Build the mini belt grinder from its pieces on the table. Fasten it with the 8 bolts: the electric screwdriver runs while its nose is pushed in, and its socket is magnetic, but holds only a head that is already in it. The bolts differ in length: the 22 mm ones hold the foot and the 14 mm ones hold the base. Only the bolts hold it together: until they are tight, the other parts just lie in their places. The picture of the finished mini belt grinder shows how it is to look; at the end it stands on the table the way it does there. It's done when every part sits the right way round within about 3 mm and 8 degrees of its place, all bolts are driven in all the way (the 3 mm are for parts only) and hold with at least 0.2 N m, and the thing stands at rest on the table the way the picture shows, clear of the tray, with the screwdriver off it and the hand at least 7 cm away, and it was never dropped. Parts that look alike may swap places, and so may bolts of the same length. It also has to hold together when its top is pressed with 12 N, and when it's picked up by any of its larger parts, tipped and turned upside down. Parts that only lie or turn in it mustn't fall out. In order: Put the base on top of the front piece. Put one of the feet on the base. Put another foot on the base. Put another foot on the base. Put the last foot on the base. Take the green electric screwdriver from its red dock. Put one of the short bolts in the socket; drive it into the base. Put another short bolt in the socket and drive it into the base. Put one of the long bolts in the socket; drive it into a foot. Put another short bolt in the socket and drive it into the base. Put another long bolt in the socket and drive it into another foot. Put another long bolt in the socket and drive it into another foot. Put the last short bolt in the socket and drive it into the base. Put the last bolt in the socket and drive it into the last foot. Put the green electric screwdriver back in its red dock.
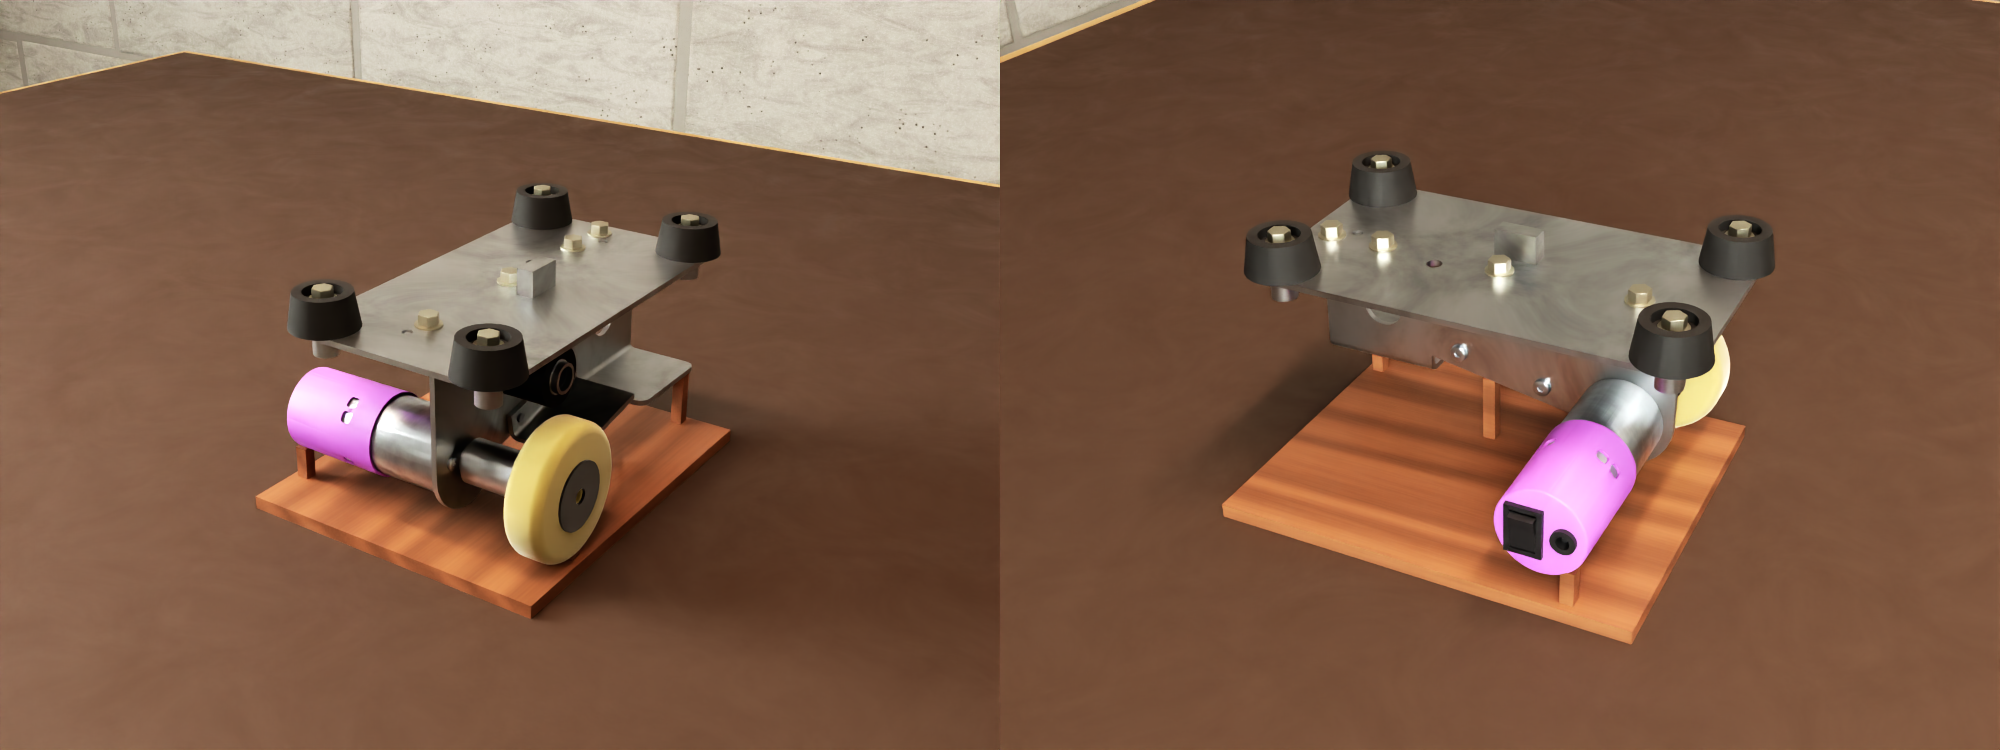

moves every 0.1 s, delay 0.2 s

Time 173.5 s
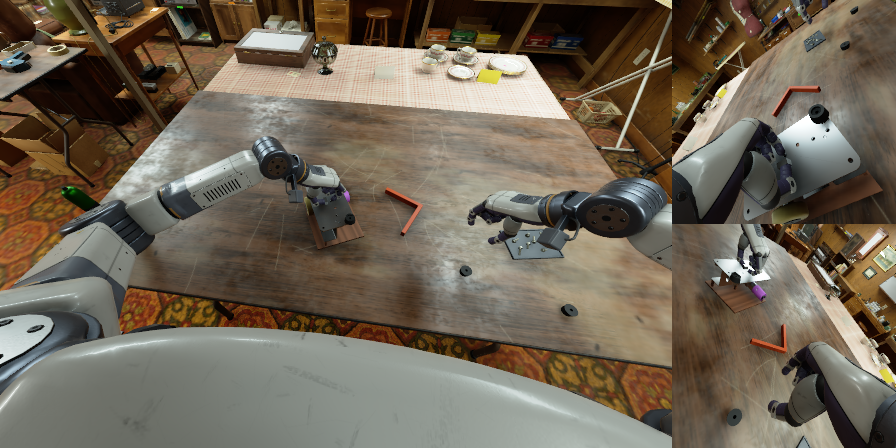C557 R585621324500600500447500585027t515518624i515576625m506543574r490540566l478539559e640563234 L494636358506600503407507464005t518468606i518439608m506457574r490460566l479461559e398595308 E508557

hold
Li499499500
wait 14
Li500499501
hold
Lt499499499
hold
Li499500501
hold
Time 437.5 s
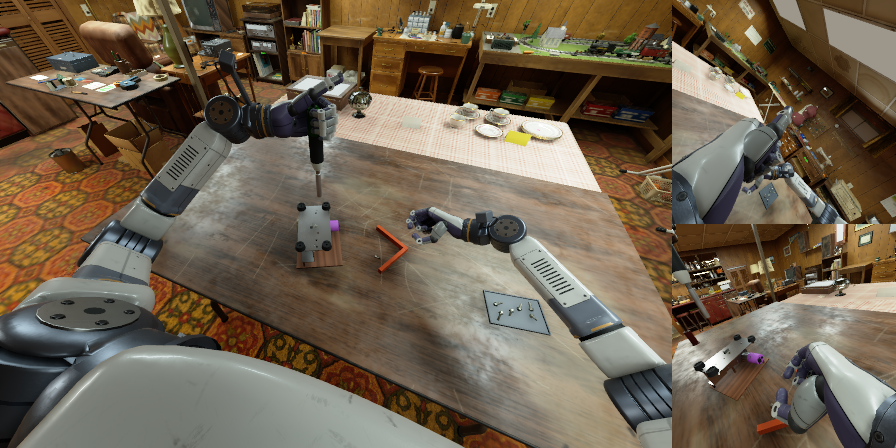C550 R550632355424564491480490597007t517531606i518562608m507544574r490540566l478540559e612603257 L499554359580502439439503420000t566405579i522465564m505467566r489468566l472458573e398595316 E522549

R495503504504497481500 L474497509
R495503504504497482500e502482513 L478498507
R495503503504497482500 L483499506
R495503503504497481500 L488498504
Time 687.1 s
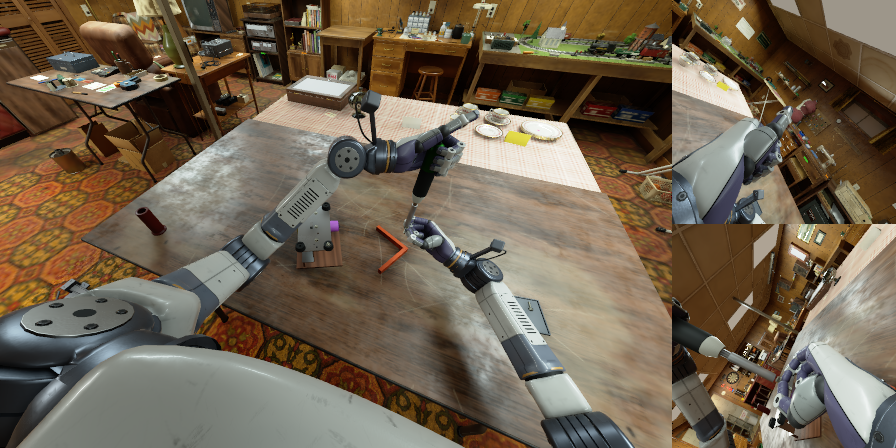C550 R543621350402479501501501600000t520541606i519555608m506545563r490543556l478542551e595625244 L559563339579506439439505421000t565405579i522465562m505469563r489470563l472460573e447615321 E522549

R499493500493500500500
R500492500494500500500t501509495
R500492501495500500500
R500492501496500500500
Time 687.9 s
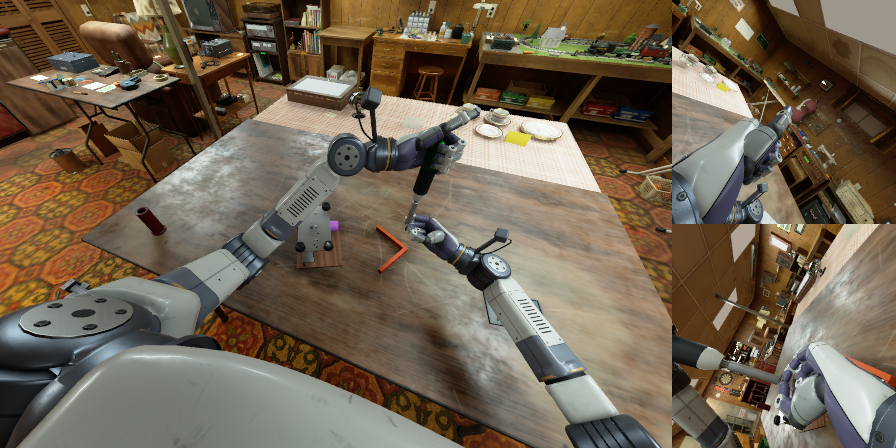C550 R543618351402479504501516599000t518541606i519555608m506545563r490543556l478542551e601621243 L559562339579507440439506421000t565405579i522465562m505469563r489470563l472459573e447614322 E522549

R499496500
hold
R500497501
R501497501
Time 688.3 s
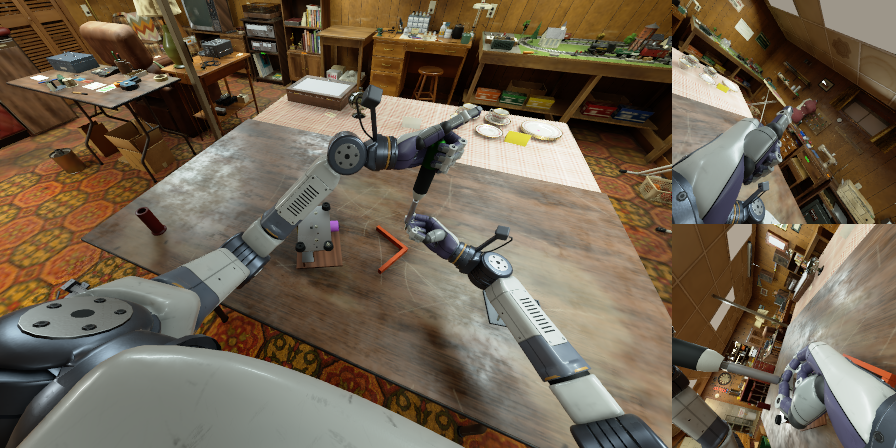C550 R543617351402479505501518598000t518541606i519555607m506545563r490543556l478542551e602620243 L558561339579507440439506421000t565405579i522465562m505469563r489470563l472459573e447614323 E522549

R502497500
hold
R501497498
R499497498
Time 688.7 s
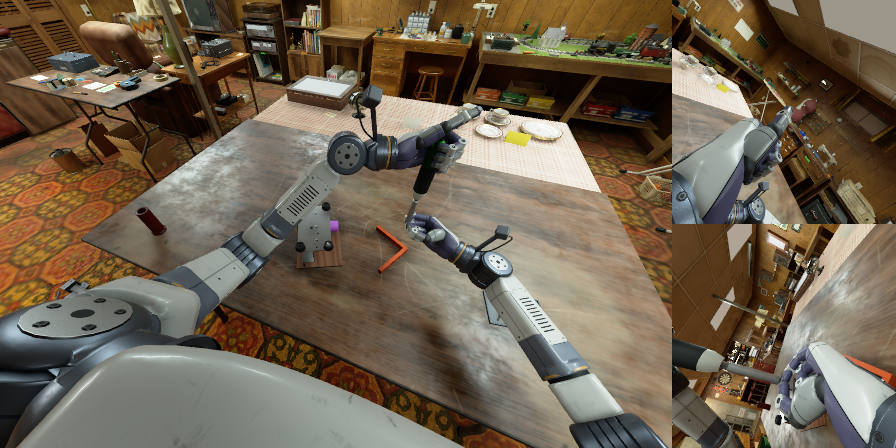C550 R543617351402479505501518598000t518541606i519555607m506545563r490543556l478542551e602620243 L558561339579508440439506421000t565405579i522465562m505469563r489470563l472459573e447614323 E522549

R498497498t502509496
R499498499502500500500
R500501500503500500500
R500503501505500499500i503487490
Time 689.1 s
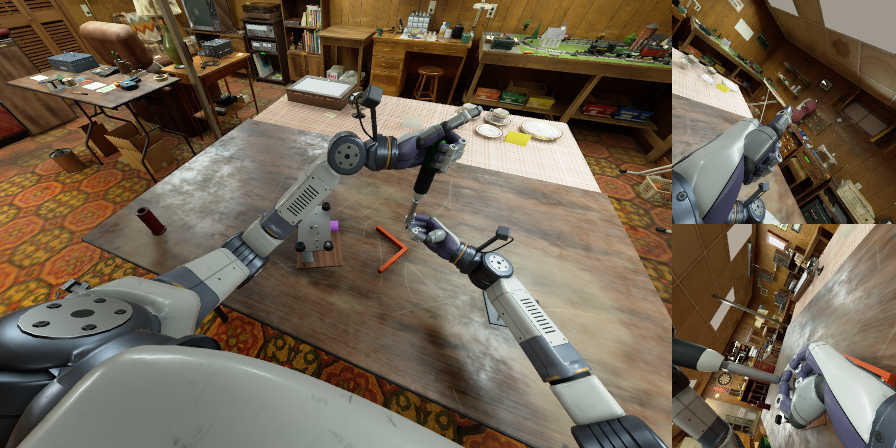C550 R543617350402479505501518598000t518541606i519555607m506545563r490543556l478542551e602620242 L559561339579507440439506421000t565405579i522465562m505469563r489470563l472459573e447614323 E522549

R500505500506500499500
R500504500506500500500
R501504500505500500500
R500502500504500499500
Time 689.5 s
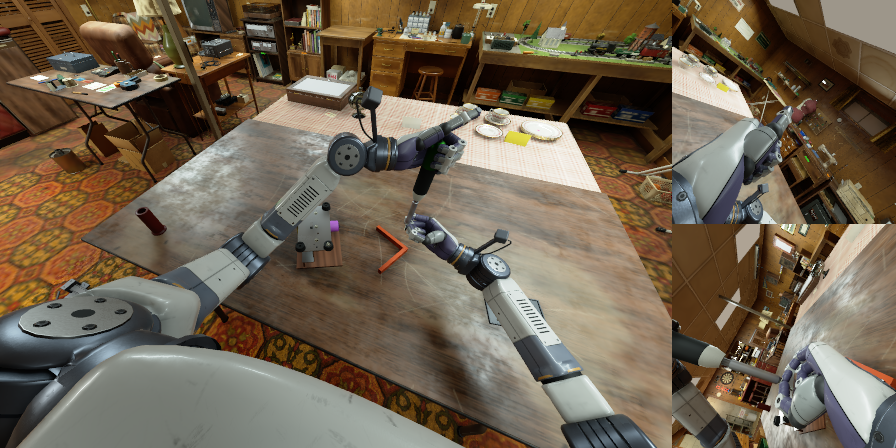C550 R543618350402479503501512599000t518541606i519555608m506545563r490543556l478542551e599622243 L559562339579507440439506421000t565405579i522465562m505469563r489470563l472459573e447614322 E522549

Re501499501
hold
R500500499500500500500
hold
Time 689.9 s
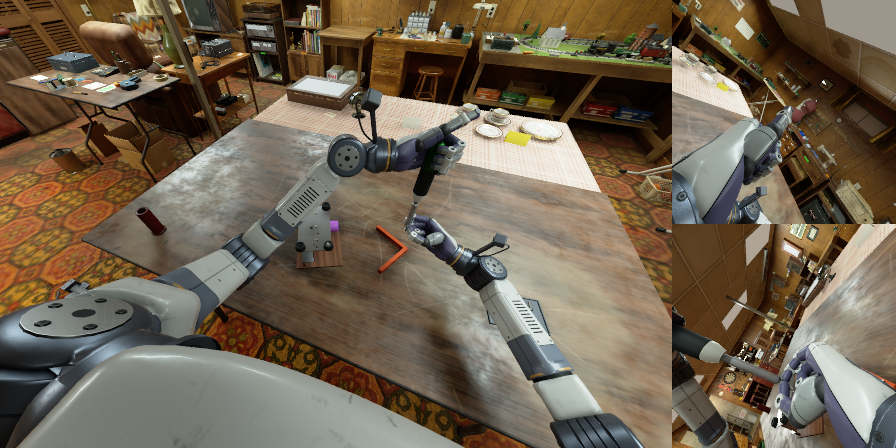C550 R543619350402479502501506600000t518541606i519555608m506545563r490543556l478542551e597623243 L559562339579506439439506421000t565405579i522465562m505469563r489470563l472459573e447614322 E522549

hold
R500499500
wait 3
R500499500
R500502500502500500500
R499505500504500500500
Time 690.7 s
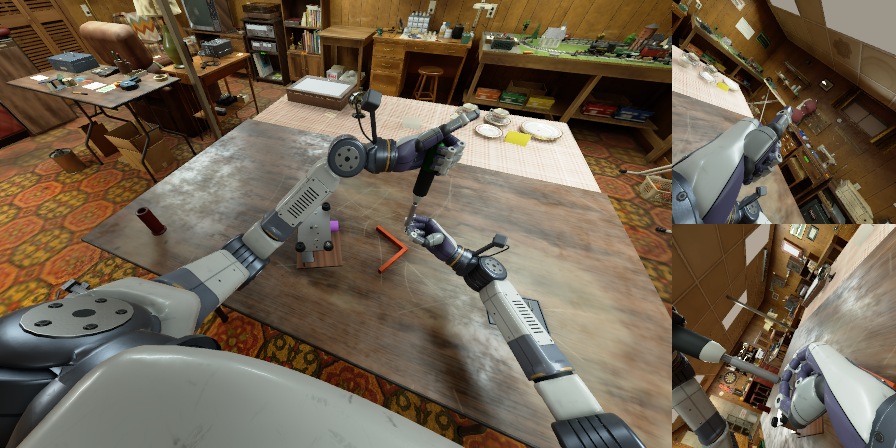C550 R543619350402479502501506600000t518541606i519555608m506545563r490543556l478542551e597623243 L559563339579506439439505421000t565405579i522465562m505469563r489470563l472459573e447614322 E522549

R499507500505500500500
R499508499i503487490
R500506499502500500500
hold
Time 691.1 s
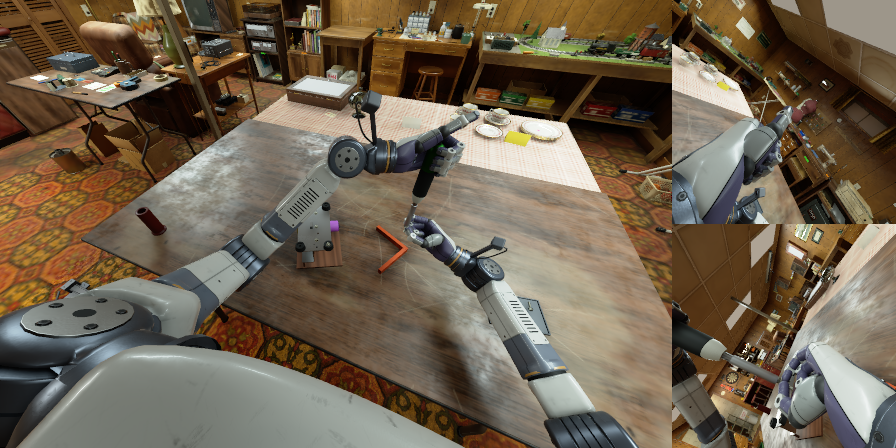C550 R543621350402479501501501600000t518541606i519555608m506545563r490543556l478542551e595625244 L559563339579506439439505421000t565405579i522465562m505469563r489470563l472459573e447615321 E522549

hold
hold
hold
hold
R500500500
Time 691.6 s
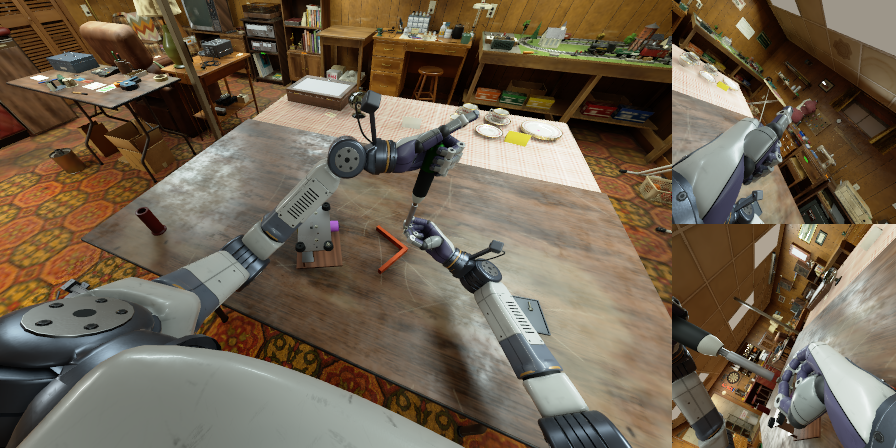C550 R543622350402479500501500600000t518541606i519555607m506545563r490543556l478542551e594625244 L559563339579506439439505421000t565405579i522465562m505469563r489470563l472459573e447615321 E522549

hold
hold
hold
hold
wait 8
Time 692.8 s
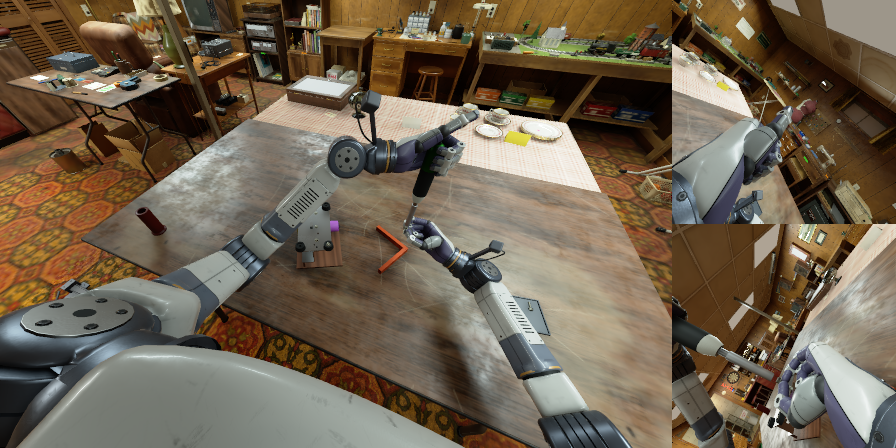C550 R543622350402479500501500600000t519541606i519555607m506545563r490543556l478542551e594625244 L559563339579506439439505421000t565405579i522465562m505469563r489470563l472459573e447615321 E522549

hold
hold
hold
hold
hold
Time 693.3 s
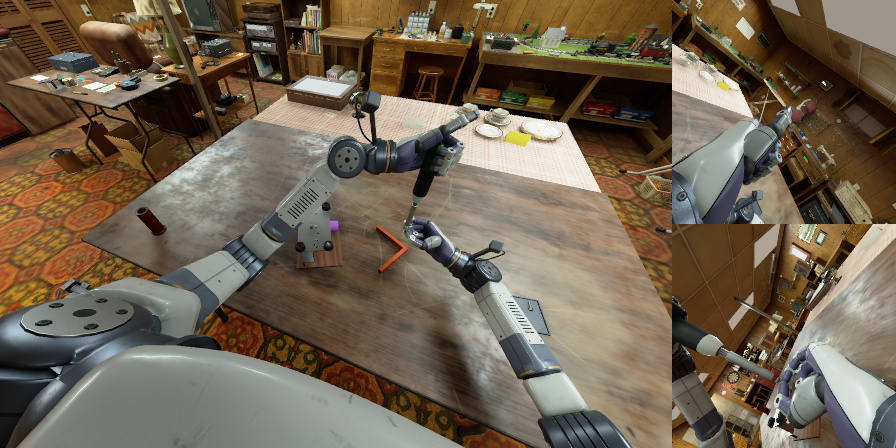C550 R543622350402479501501500600000t519541606i519555607m506545563r490543556l478542551e594625244 L559563339579506439439505421000t565405579i522465562m505469563r489470563l472459573e447615321 E522549

hold
hold
hold
hold
hold
hold
Rt501510495
hold
hold
hold
hold
hold
hold
hold
hold
hold
hold
hold
hold
hold
Rt500510494
hold
hold
hold
hold
hold
hold
hold
Ri503488491
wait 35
Ri503488492
hold
hold
hold
hold
hold
Rt499511493
hold
hold
hold
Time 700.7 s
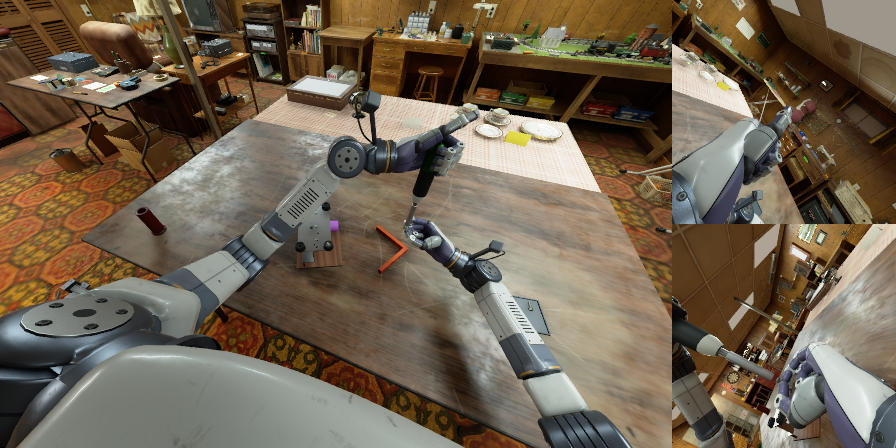C550 R543622350402479501501500600000t518541606i519555607m506545563r490543556l478542551e594625244 L559563339579506439439505421000t565405579i522465562m505469563r489470563l472459573e447615321 E522549

hold
hold
hold
hold
hold
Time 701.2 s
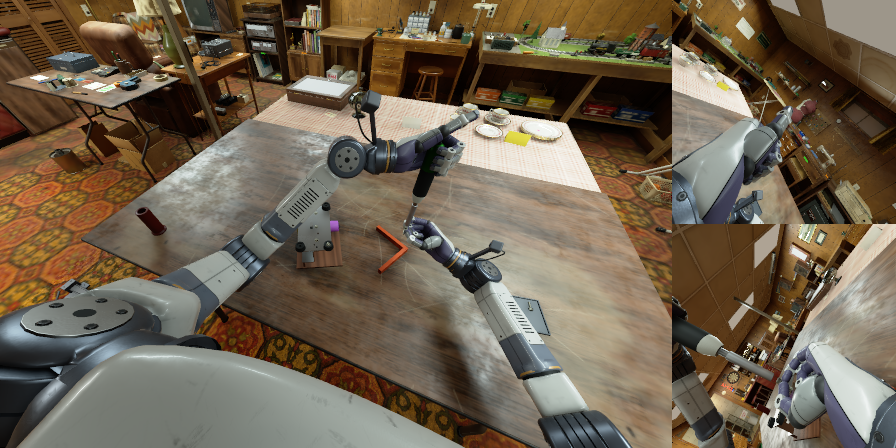C550 R543622350402479501501500600000t518541606i519555607m506545563r490543556l478542551e594625244 L559563339579506439439505421000t565405579i522465562m505469563r489470563l472459573e447615321 E522549

hold
hold
hold
hold
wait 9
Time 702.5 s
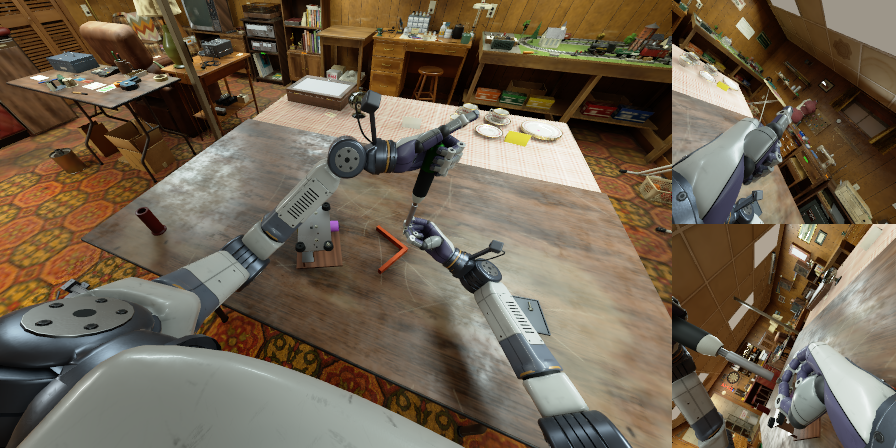C550 R543622350402479501501500600000t518541606i519555607m506545563r490543556l478542551e594625244 L559563339579506439439505421000t565405579i522465562m505469563r489470563l472459573e447615321 E522549

R500498500
R501496500
R501495499499500499500
R500496499498500499500
R500496500497500500500
R500497500496500500500
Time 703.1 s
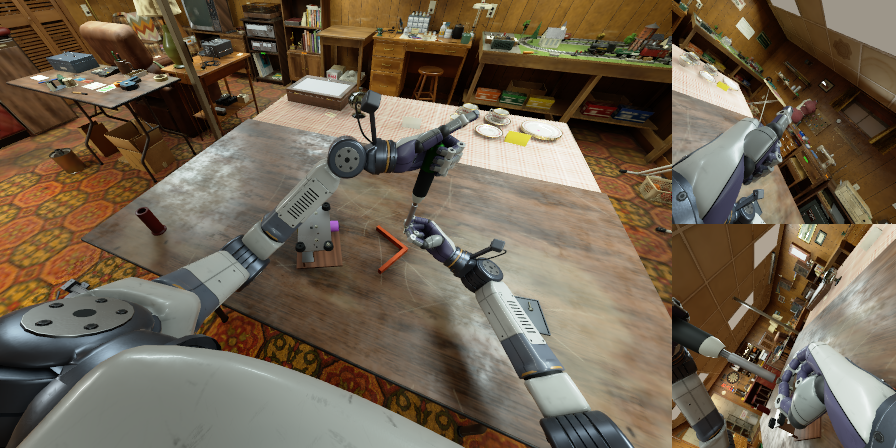C550 R543621350402479501501500600000t518541606i519555607m506545563r490543556l478542551e595625244 L559563339579506439439505421000t565405579i522465562m505469563r489470563l472459573e447615321 E522549

R500497500496500500500
R499497500497499500500
R499498500498494500500t501511493 L499500498501503501500
R500499500500488500500 L498500497500507501500
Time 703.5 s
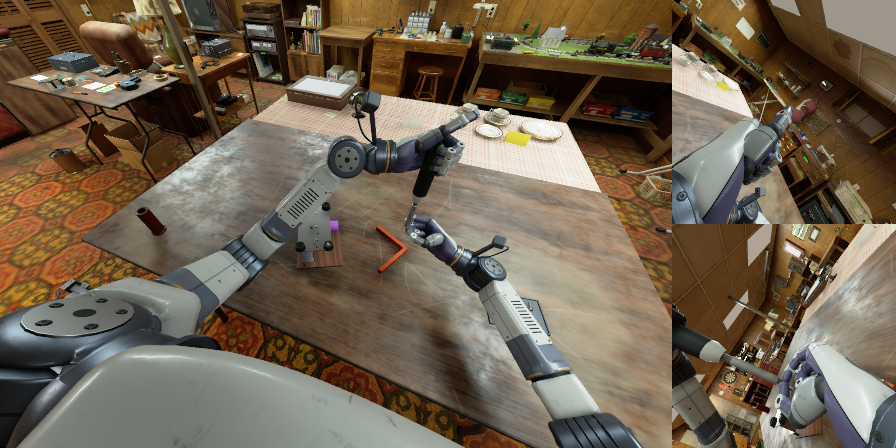C550 R543620350402479502501505600000t518541606i519555607m506545563r490543556l478542551e597624243 L559563339579506439439505421000t565405579i522465562m505469563r489470563l472460573e447615321 E522549

R500499501500484500500 L498501497500510501500
R500499502500482500500 L497500498500510500500
R500499502500482499500 L497500497500510500500
R500500501500484499500 L497500497500509500500
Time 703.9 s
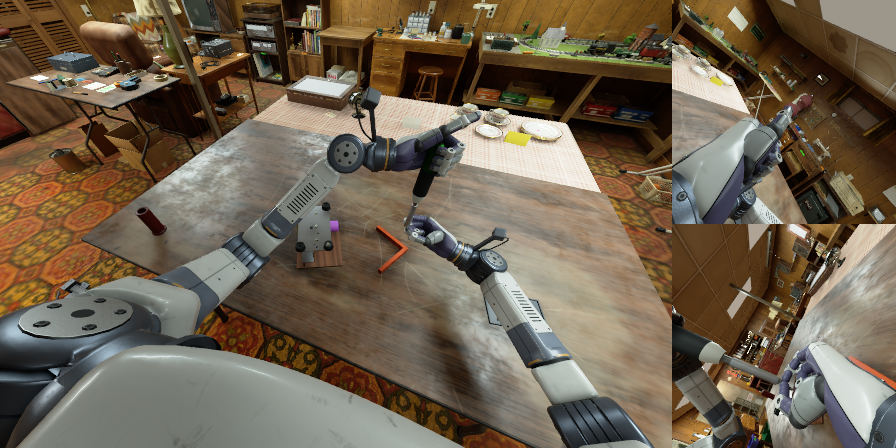C550 R543620350403479488487507599000t517541606i519555607m506545563r490543556l478542551e597621250 L558563338574506433433505426000t565405579i522465562m505469563r489470563l472460573e447614323 E522549

R500500500500495499500e501493510 L499499498500503500500
R500500499500508500500t501511492 L501499500500496500500
R500500498500515500500 L502499501501491500500
R500499497500517500500 L503498501501490500500e492500499
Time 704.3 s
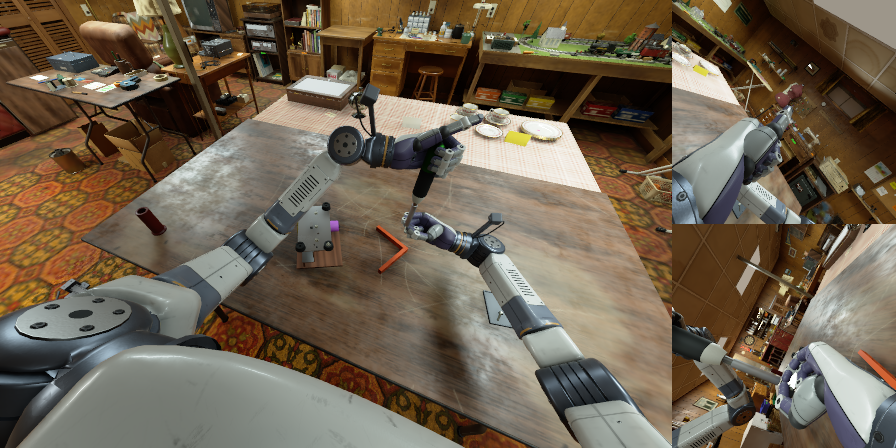C550 R543619350407480470468507595000t517540607i519555607m506545563r490543556l478542551e596615260 L557563337567506426426505433000t565405579i522465562m505469563r489470563l472460572e449613323 E522549

R500500498500518500500 L503499502500490500500
R499501499500518501500 L502499503500490500500
R499501499500517501500i503489493 L502499503500490500500
R500500499500517500500 L503499503501490500500
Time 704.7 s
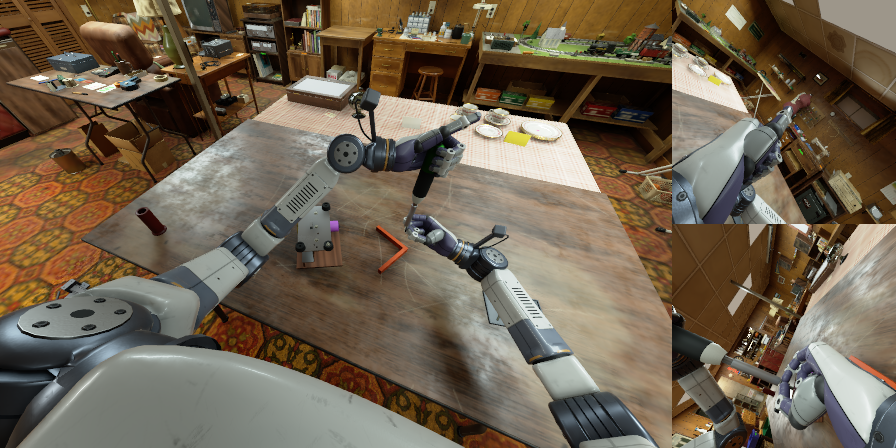C550 R543619350402480492490507599000t517540606i519554607m506545563r490543556l478542551e598621248 L558563338576506435435505424000t565405579i522465562m505469563r489470562l472460572e446614323 E522549

R500500498500517500500e497511476 L503499503501490501500
R500501498500517501500 L503499503500490501500r499497494
R499501499500517501500 L502499503500490500500e504505495
R499500499500516500500 L501498503500491500500
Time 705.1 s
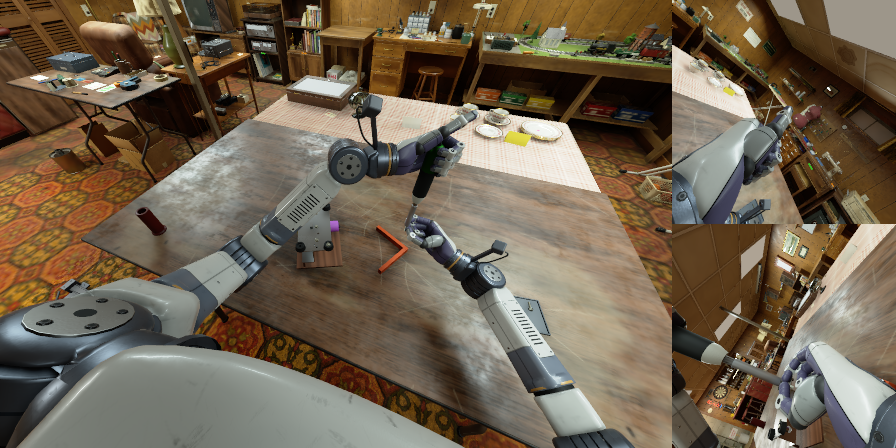C550 R543619351403480516515507599000t517541606i519555608m506545563r490543556l478542551e597626238 L559563340584506446446506416000t565405579i522465562m505469563r489470562l472460572e446615321 E522549

R499500499500506500500t502511494 L500498500501497501500
R499500500500492500500i503488492 L499499497500505501500
R501501502500484500500 L499500497500509501500
R501501502500483500500 L498500498500510501500
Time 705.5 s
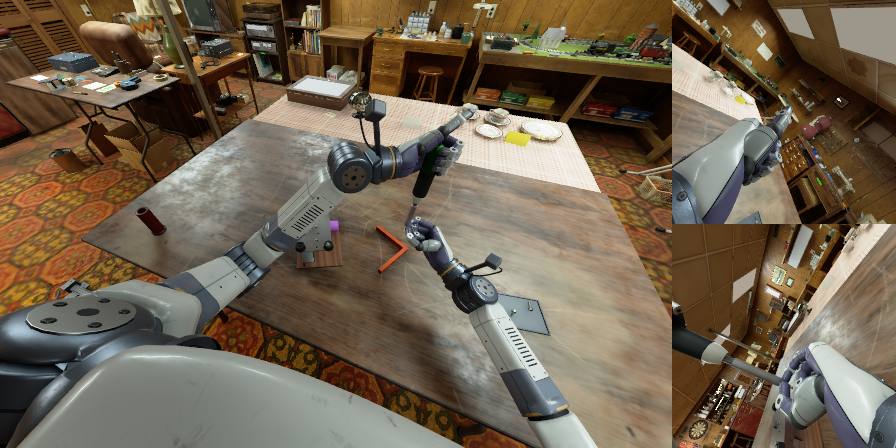C550 R543619351408479533533507594000t517541605i519555608m506545563r490543556l478542551e593629231 L560563342589505455455506411000t565405579i522465562m505469563r489471562l472460572e447617319 E522549

R500500501500483500500 L497499497500510501500
R500500500500483500500e509487524 L496498496500509501500e493490509
R500500500500489500500 L497499497501506501500
R501500500500495499500
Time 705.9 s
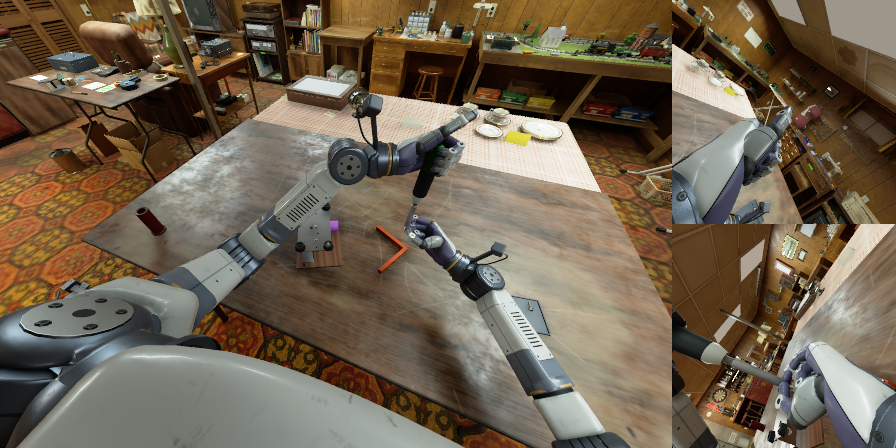C550 R543619350403479512511507599000t517541606i519554608m506545563r490543556l478542551e596625239 L559563340583505444444505418000t565405579i522465562m505469563r489471562l472460572e444614322 E522549

hold
hold
hold
hold
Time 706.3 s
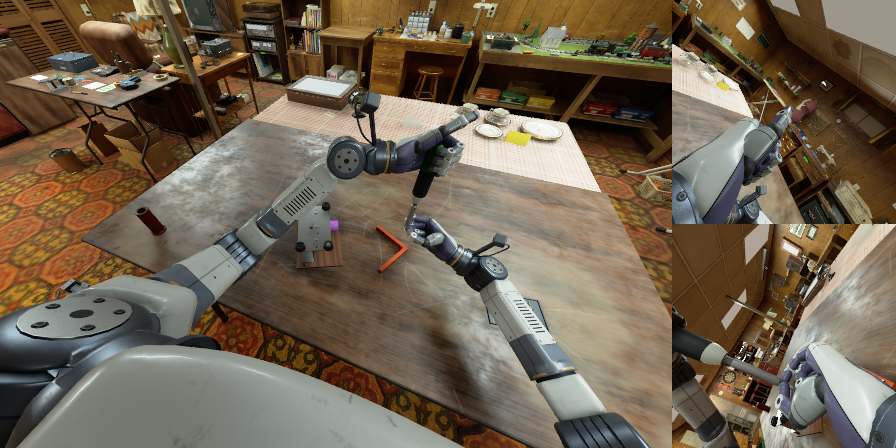C550 R543619350402480502500507600000t517541606i519554608m506545563r490543556l478542551e598623243 L558563339579506440439505421000t565405579i522465562m505469563r489471562l472460572e443612324 E522549

hold
R500500500 L500499500
hold
hold
hold
hold
hold
hold
Rt502511493
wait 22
Rt503511493
hold
hold
hold
hold
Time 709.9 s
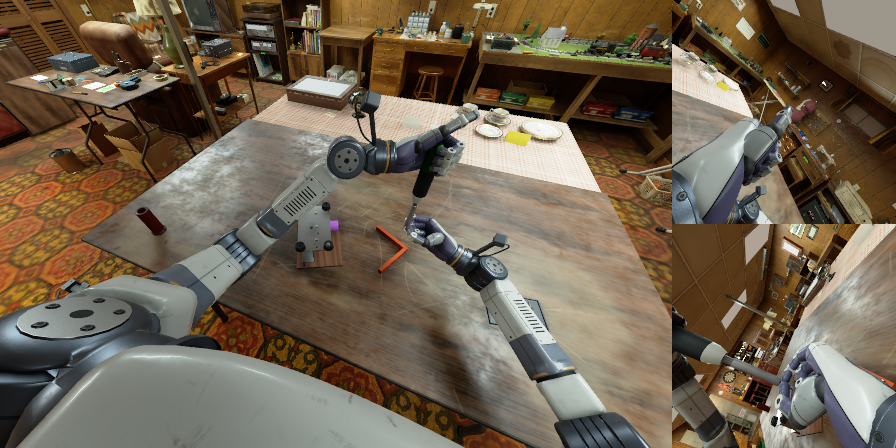C550 R543619350402480502500507600000t518540606i519554608m506545563r490543556l478542551e598623244 L558563339579505440439505421000t565405579i522465562m505469563r489471562l472460572e443612324 E522549

hold
R500501500t502509495i502491494
Rt501504498i501496498
R500501500t500499500i500501500
Rt500497500i500503500
Rt500495500i499505500
R503500499t500492500i499508500m500499505r500499502l500499501
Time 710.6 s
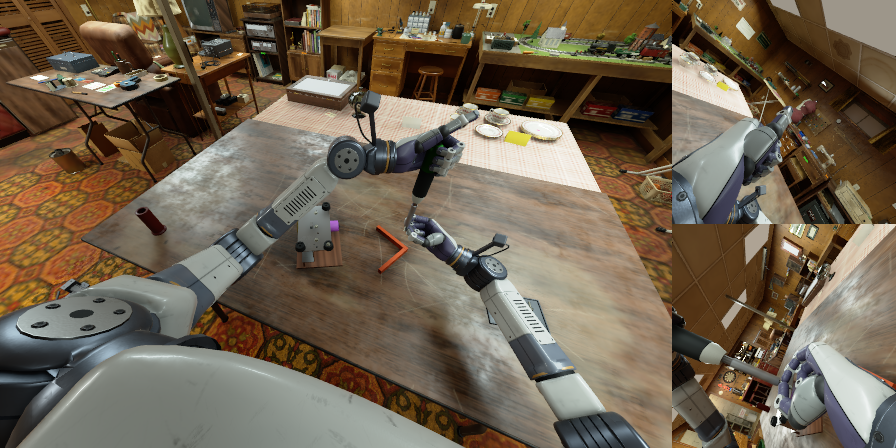C550 R543620350402480502500507600000t518540606i519555608m506545563r490543556l478542551e598623244 L558563339579505440439505421000t565405579i522465562m505469563r489471562l472460572e443612324 E522549

R506501499i499506500m500499506r500498506l500498505
R513501499t499496500m500500506r500499504l500498504
R519501500m500500506r500499503l501499506
R521501503501498497500m500500505r500498504
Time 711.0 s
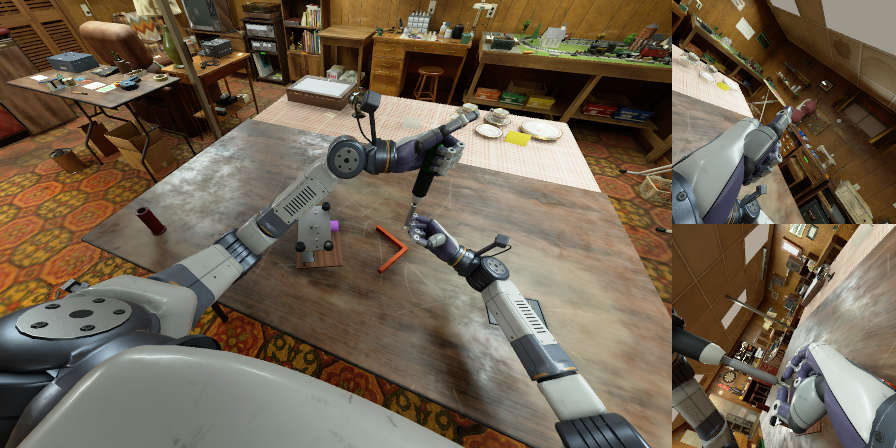C550 R545620350402480502500507600006t518532606i518562608m506544568r490541559l478540553e598623243 L558563339579506440439505421000t565405579i522465562m505469563r489471562l472460572e443612324 E522549

R518500505503495493500m500500502l501500504 L499500500
R510498508504492490500m500500502l500500502 L493500505
R501498509505490487500r500500502 L486501512
R495497510506490485500 L477502519
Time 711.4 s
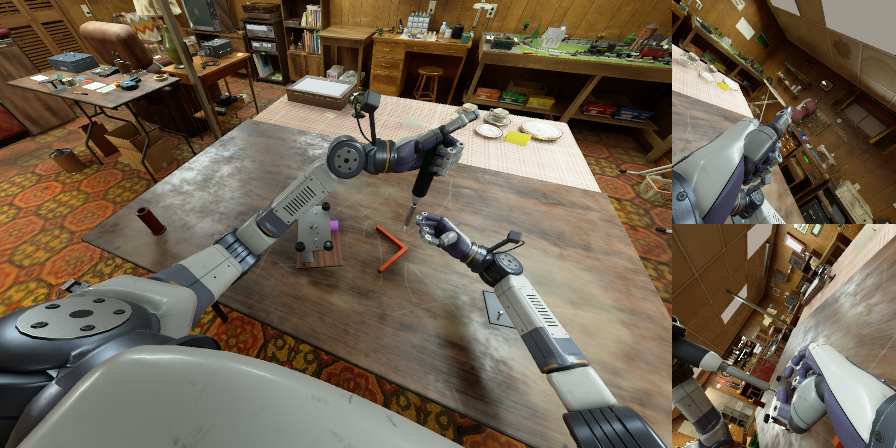C550 R552620351401486497496504600007t517532606i518563608m506544572r490539564l479539559e601620246 L558563339579506440439505421000t565405579i522465562m505469563r489471562l472460572e443612324 E522549

R494497511506490485500r500501501 L470502523500500500500
R494497510506489485500r500501501 L467502525
R494497510506489485500 L466502526
R494496510506489485500 L466501527500500500500
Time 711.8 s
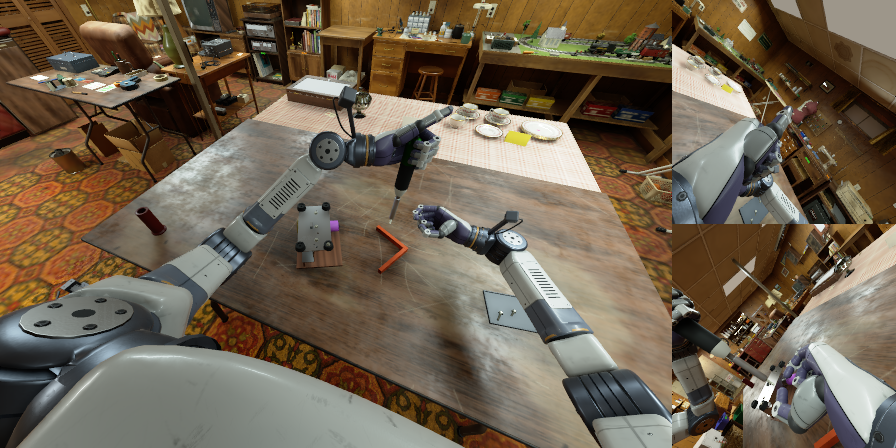C550 R551620355402506482482499598007t517532606i518563608m507544574r490540565l479539559e602613256 L548564347580505440439505421000t565405579i522465562m505469563r489471562l472460572e437611324 E522549

R494497510506489485500 L466501527
R493496510506489485500 L466501527
R493496510506490485500 L466502528500500500500
R493496509506490485500 L466502528
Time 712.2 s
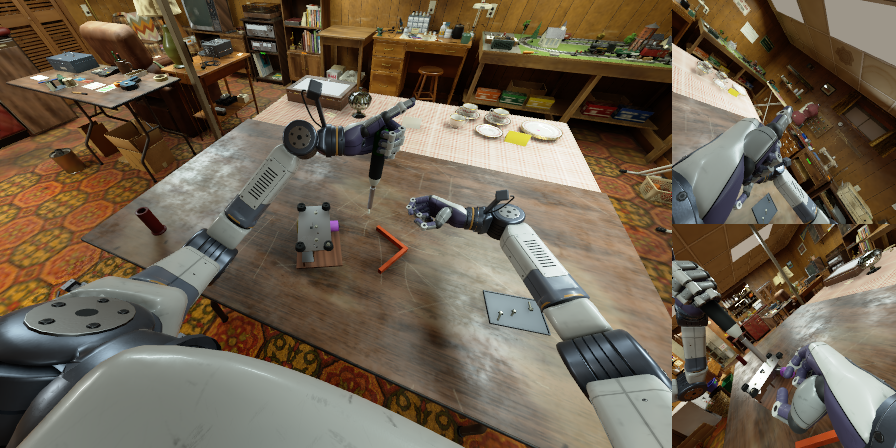C550 R549620358409528469466496594007t517532606i518563608m507544574r490540566l479539559e601604268 L534565358580505440440505420000t565405579i522465562m505469563r489471562l472460572e430611322 E522549

R493497509506489485500 L467503527
R492497509506489485500 L467505526500501501500
R492497509506489486500 L467507524
R492498509508489486500 L468509524
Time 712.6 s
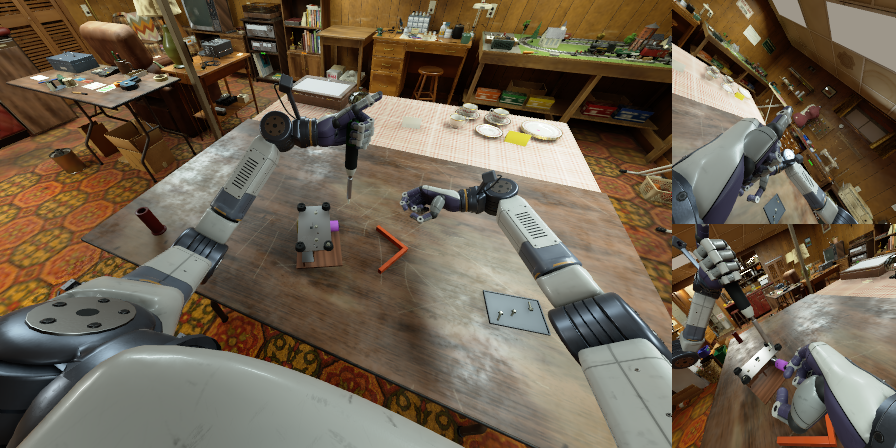C550 R546620362423549459452497587007t517532606i518563608m507544574r490540566l479539559e597595279 L521566370580504440440505420000t565405579i522465562m505469563r489471562l472460572e425609322 E522549

R491500509509489487500 L471511521500500500500
R490502508511489488500 L477513517
R489503508512490490500 L484516512
R489503508513490491500 L492516506
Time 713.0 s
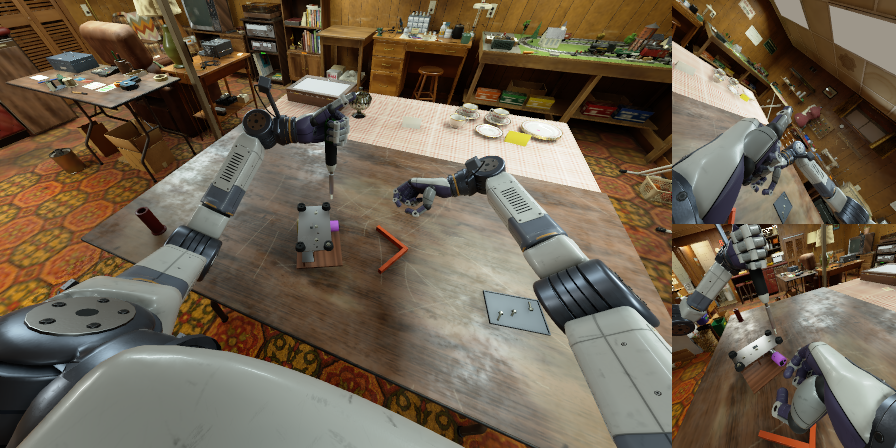C550 R543620365441567455438498579007t517532606i518563608m507544574r490540566l479539559e591586287 L508570379579503439439504421000t565405579i522465562m505469563r489471562l472460572e423607323 E522549

R489503507513490491500e489489509 L498515501
R488503508514489491500 L500509499
R488503508514490491500
R488504507513490491500
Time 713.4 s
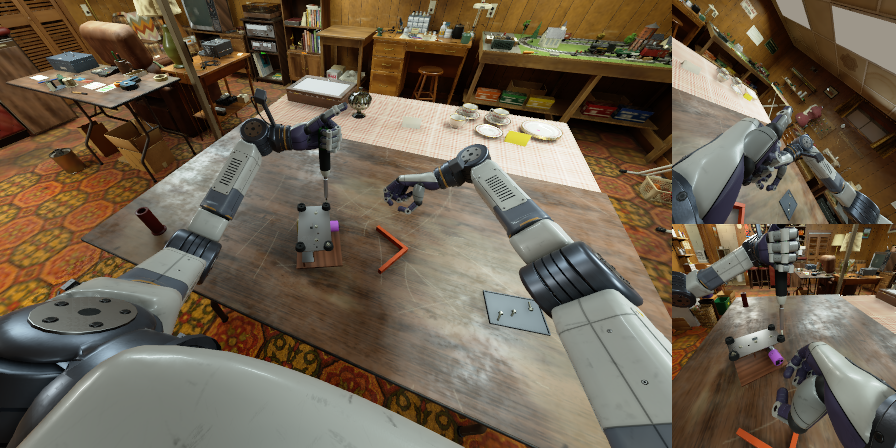C550 R539622369457582461427494568007t517532606i518563608m507544574r490540566l479539559e585582292 L505577381579503439439504421000t565405579i522465562m505469563r489471562l472460572e422609321 E522549

R488504507513490490500
R488504507513489490500
R488504506513489491500
R489504506513490491500
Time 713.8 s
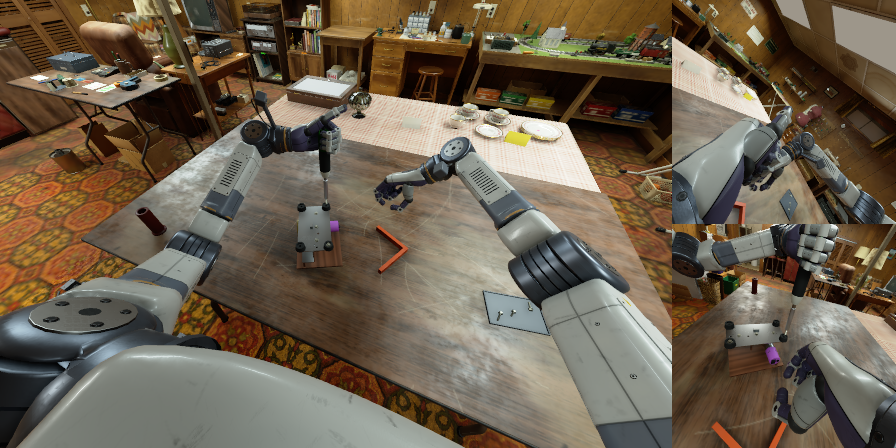C550 R535625373474593472417493555007t517532606i518563608m507544574r490540566l479539559e580579295 L505577381579503439439504421000t565405579i522465562m505469563r489471562l472460572e422609321 E522549

R490504507513491491500
R491504506511491492500e497494503
R492504505510492493500
R493503504508494495500e500493502
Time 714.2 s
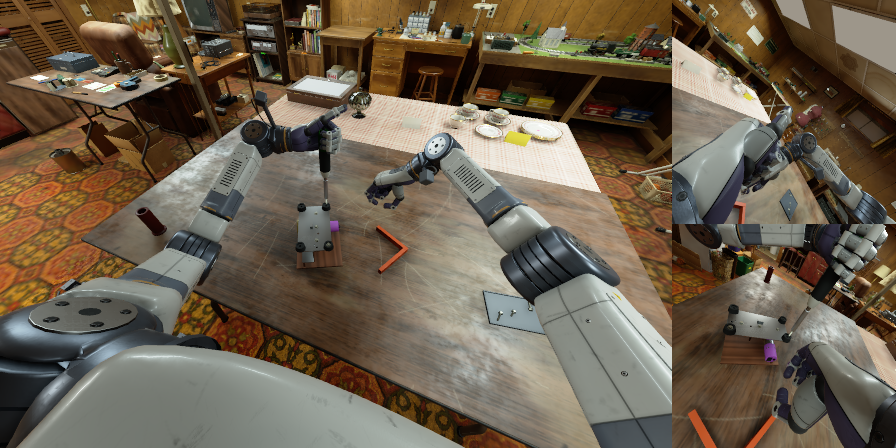C550 R531627376490599487409496541007t517532606i518563608m507544574r490540566l479539559e577578296 L505577381579503439439504421000t565405579i522465562m505469563r489471562l472460572e422609321 E522549

R494502503507495496500 L500499500
R496501503506496496500
R496502502504496497500e499495501
R498501501502498498500
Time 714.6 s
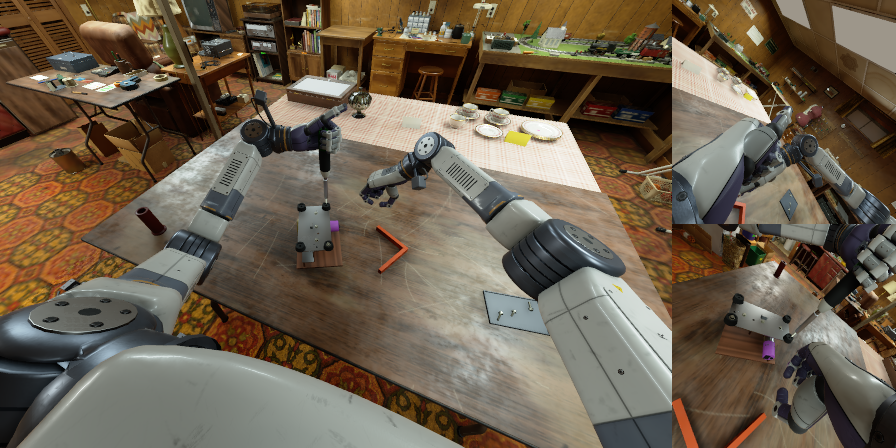C550 R529628378498600498406499533007t517532606i518563608m507544574r490540566l479539559e577575297 L505577382579503439439504421000t565405579i522465562m505469563r489471562l472460572e422609321 E522549

hold
hold
hold
hold
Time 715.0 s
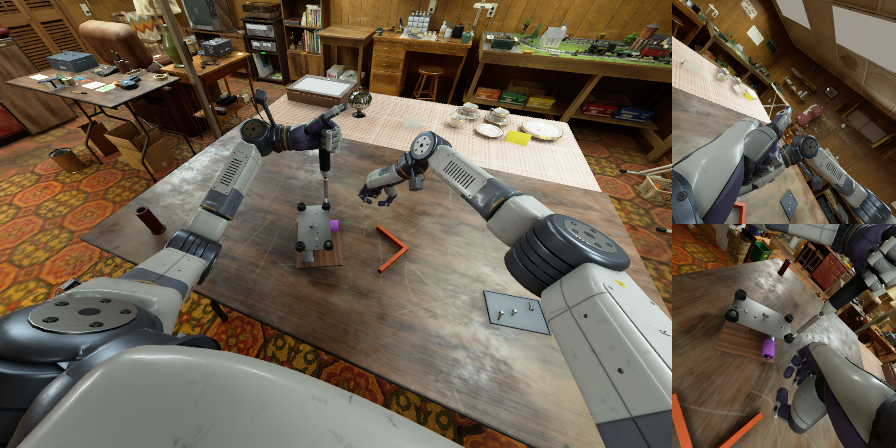C550 R528628379501600500405500530007t517532606i518563608m507544574r490540566l479539559e577573297 L505577381579503439439504421000t565405579i522465562m505469563r489471562l472460572e422609321 E522549

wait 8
L500500499
L500502498
L499503498
L499503498
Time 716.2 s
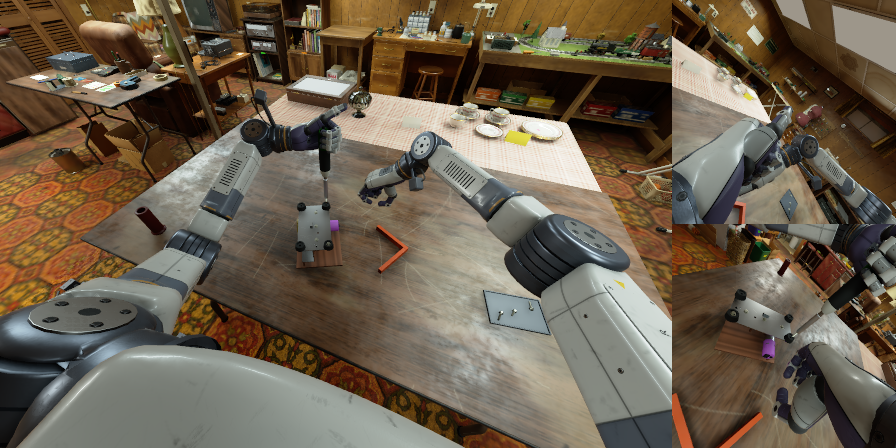C550 R529628379500600500405500530007t517532606i518563608m507544574r490540566l479539559e577573297 L505577381579503439439504421000t565405579i522465562m505469563r489471562l472460572e422609321 E522549

L499502498
L500502499e497498498
L500502500
L500502499
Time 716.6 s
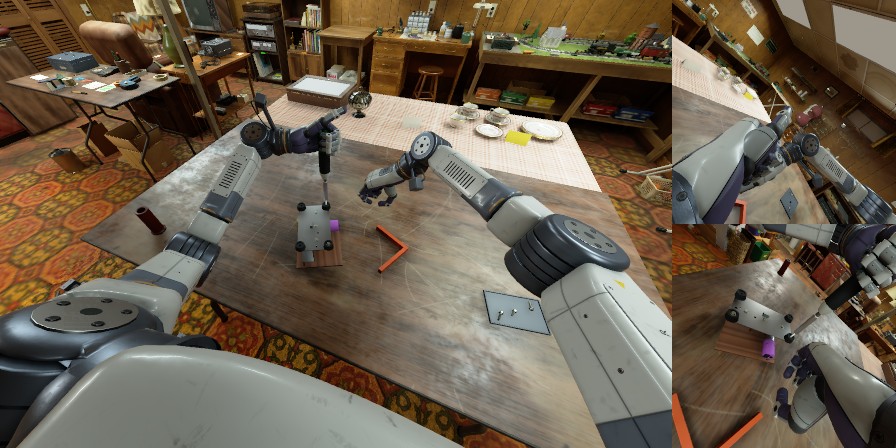C550 R529628379500600500405500530007t517532606i518563608m507544574r490540566l479539559e577573297 L505578381579503439439504421000t565405579i522465562m505469563r489471562l472460572e422610320 E522549

L500502499
L499502499
L499502500
L500502499
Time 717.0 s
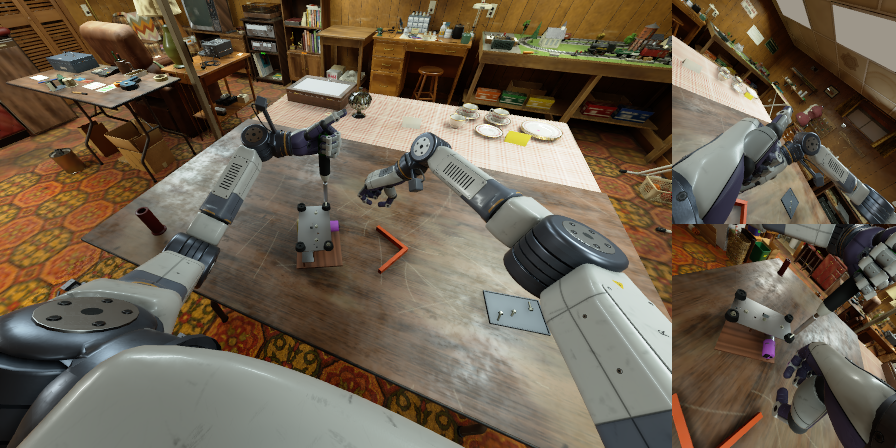C550 R529628379500600500405500530007t517532606i518563608m507544574r490540566l479539559e577574297 L505580381579503439439504421000t565405579i522465562m505469563r489471562l472460572e421610320 E522549

L500502499
L500503500
hold
L500502500
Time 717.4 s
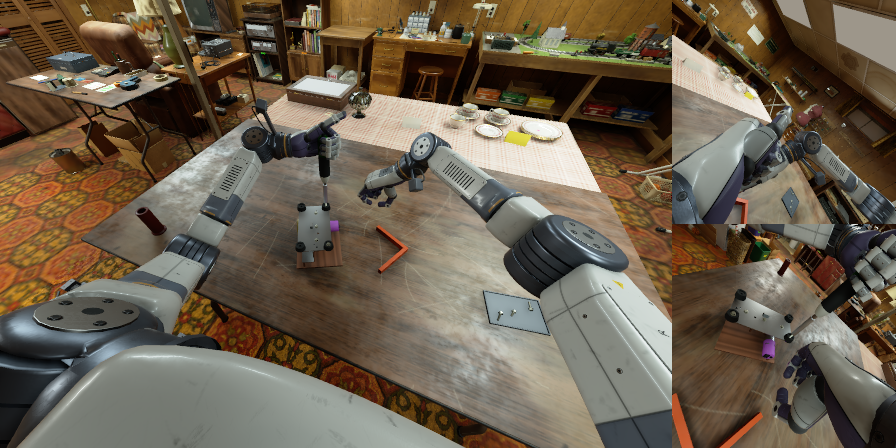C550 R528628379500600500405500530007t517532606i518563608m507544574r490540566l479539559e577574297 L504581380579503439439504421000t565405579i522465562m505469563r489471562l472460572e421610319 E522549

hold
L499502500
L499502500
L500503500
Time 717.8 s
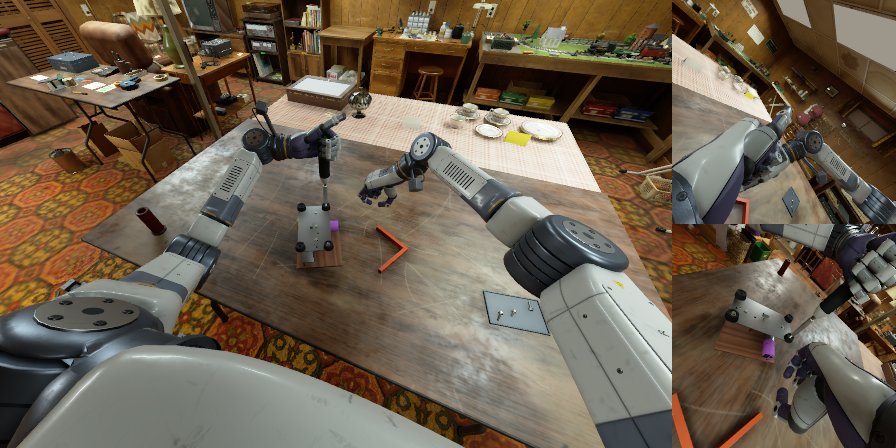C550 R529628379500600500405500530007t517532606i518563608m507544574r490540566l479539559e577574297 L504582381579503439439504421000t565405579i522465562m505469563r489471562l472460572e422611319 E522549

L500502500
L500502500
L500503500
L500499500
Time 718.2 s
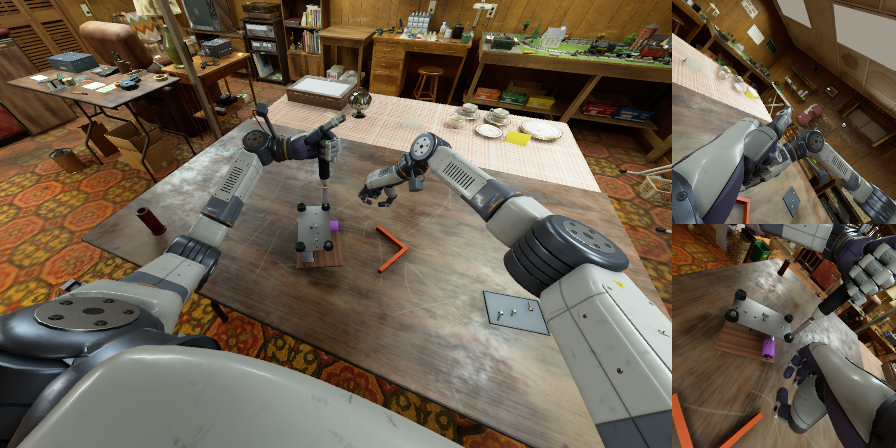C550 R529628379500600500405500530007t517532606i518563608m507544574r490540566l479539559e577574297 L504583381579503439439504421000t565405579i522465562m505469563r489471562l472460572e422611319 E522549

hold
hold
hold
hold
